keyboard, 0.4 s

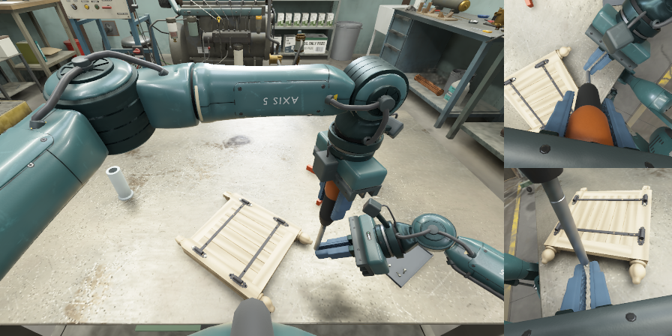R 155 477 268, -82 55 15, 17 0 98, 7. L 141 317 269, 0 100 0, 26 0 -97, 37. Base. Head 0 41. Camera 578, 0 66 75, 100 0 0

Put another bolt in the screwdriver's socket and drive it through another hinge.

L> r13 x10
